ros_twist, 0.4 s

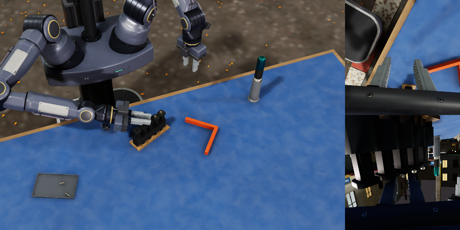R 512 76 100, 33 92 -19, -94 34 1, 17. L 371 299 172, 0 0 -100, 91 41 0, 38. Base. Camera 1579 -242 1469, -59 23 -77, 35 94 1

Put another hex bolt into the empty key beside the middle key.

right_twist: {linear: {x: -0.004, y: -0.014, z: 0.013}, angular: {x: 0.00, y: 0.00, z: 0.00}}
right_gripper: {position: 0.057}
left_twist: {linear: {x: 0.000, y: 0.000, z: 0.000}, angular: {x: 0.00, y: 0.00, z: 0.00}}
left_gripper: {position: 0.038}
cmd_vel: {linear: {x: 0.000, y: 0.000}, angular: {z: 0.000}}
